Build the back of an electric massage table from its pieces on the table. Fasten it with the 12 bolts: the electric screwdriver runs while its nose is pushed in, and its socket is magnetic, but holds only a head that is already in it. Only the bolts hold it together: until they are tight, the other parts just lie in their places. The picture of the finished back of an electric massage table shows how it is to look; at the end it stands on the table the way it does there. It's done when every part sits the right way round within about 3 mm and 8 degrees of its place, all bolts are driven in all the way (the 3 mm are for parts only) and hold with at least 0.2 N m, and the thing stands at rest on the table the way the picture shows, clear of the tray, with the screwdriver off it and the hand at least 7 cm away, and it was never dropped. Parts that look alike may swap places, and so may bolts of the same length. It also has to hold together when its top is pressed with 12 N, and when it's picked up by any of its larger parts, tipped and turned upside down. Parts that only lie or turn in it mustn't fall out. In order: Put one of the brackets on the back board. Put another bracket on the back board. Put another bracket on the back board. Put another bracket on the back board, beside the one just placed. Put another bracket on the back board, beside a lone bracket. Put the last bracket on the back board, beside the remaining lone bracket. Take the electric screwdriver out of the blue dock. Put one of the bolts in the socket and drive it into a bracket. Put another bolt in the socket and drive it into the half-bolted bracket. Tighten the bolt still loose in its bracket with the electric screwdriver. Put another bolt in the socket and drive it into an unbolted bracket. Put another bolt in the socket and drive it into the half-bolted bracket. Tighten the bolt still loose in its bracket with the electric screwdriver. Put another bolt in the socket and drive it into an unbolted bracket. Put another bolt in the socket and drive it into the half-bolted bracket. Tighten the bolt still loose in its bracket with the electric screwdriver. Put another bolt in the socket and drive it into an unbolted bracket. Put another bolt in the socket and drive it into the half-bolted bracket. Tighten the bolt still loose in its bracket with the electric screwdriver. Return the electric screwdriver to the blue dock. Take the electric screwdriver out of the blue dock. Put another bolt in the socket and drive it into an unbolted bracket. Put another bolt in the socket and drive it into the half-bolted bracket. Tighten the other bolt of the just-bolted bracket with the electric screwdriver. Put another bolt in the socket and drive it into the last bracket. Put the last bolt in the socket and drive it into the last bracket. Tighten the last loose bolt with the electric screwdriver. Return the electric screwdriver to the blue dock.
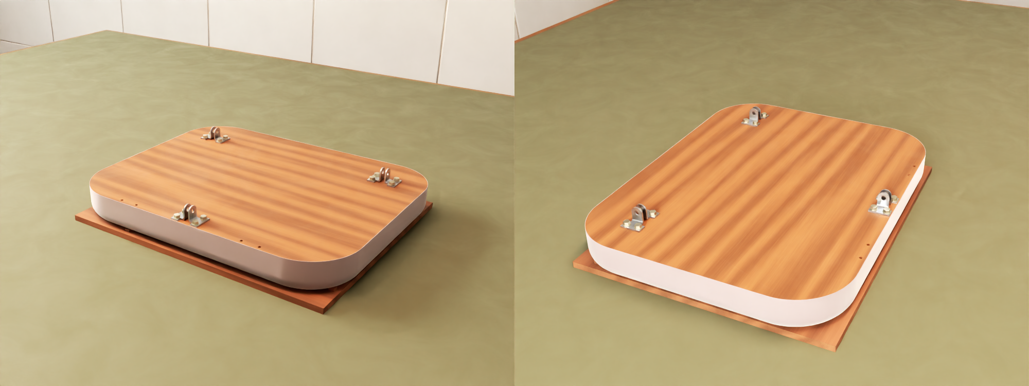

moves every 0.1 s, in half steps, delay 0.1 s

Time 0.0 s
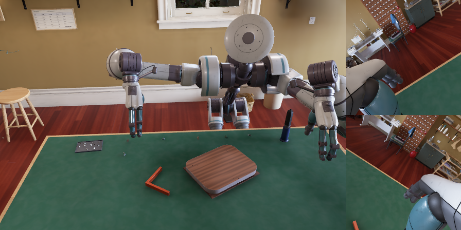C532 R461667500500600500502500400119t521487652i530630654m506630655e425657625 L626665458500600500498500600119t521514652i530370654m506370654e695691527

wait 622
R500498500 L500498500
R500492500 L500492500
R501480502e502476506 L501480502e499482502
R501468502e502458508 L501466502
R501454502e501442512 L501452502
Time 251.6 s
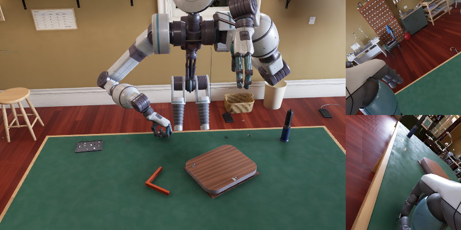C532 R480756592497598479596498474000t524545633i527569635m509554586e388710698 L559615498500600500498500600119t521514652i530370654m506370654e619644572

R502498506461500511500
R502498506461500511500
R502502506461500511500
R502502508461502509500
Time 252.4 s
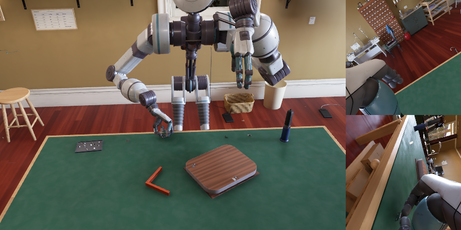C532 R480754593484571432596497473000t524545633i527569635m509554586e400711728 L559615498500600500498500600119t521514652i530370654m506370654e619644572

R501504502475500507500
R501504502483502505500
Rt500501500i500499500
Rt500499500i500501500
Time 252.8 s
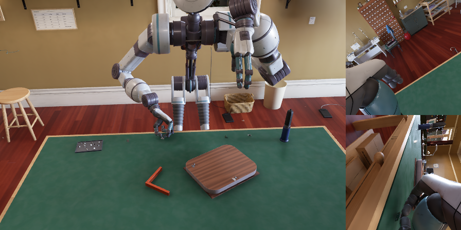C532 R480755593481559422596497474000t524545633i527569635m509554586e406712736 L559615498500600500498500600119t521514652i530370654m506370654e619644572

hold
hold
Rt500496500i499505500m500500503
Rt500493500i499509500m500500505
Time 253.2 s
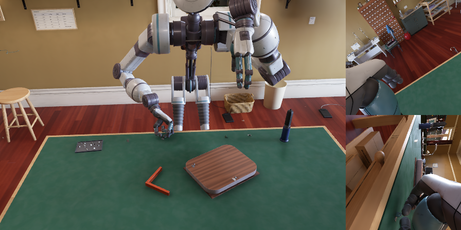C532 R480755593480559422596497473000t524544633i527570635m509554586e406712736 L559615498500600500498500600119t521514652i530370654m506370654e619644572

Rt500493500i499509500m500500505
Rm500500504
hold
hold
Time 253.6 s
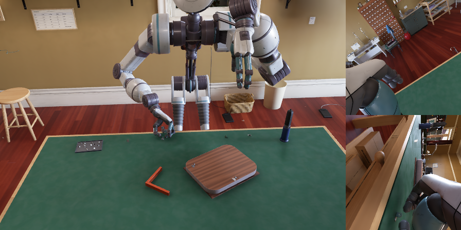C532 R480755593480559422596497473010t524537633i526580635m509554592e406712736 L559615498500600500498500600119t521514652i530370654m506370654e619644572

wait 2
R500498500
R500494500t500501500i500499500
R500486500t500502500
R500478500503498497500i500498499m500500497
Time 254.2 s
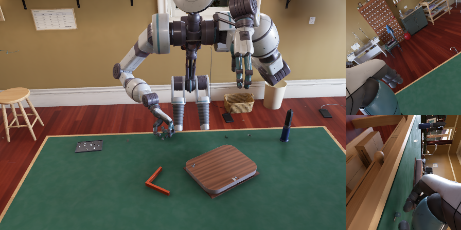C532 R480754593480559422596497473009t524537633i526579635m509554592e406712736 L559615498500600500498500600119t521514652i530370654m506370654e619644572

R498470499511496493500t501500500i500499500m500500501
R497466497520494488500
R495472495527494486500
R492478494533492483500
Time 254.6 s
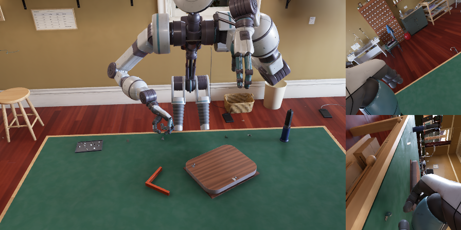C532 R479748593487569429597493476008t525538633i526578635m509554593e394706726 L559615498500600500498500600119t521514652i530370654m506370654e619644572

R492488494537492484500
R490494492539492485500
R492500492539494485500
R492504492540494487500
